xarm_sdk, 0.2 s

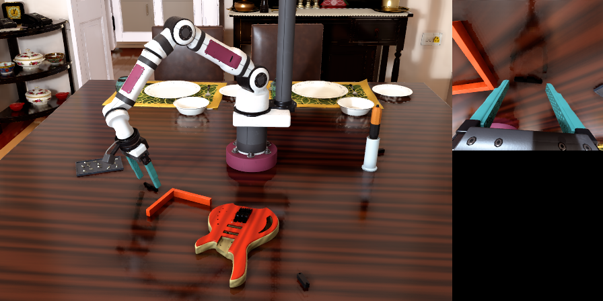R 208 -305 796, -26 22 -94, -64 -76 0, 74. Camera 1430 4 1467, -90 -6 -42, -6 100 -1
arm.set_servo_cartesian([207.6, -305.1, 796.1, -179.9, 20.3, -40.1])
arm.set_gripper_position(782)

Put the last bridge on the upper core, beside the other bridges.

arm.set_servo_cartesian([207.6, -306.1, 789.1, -179.9, 20.3, -40.1])
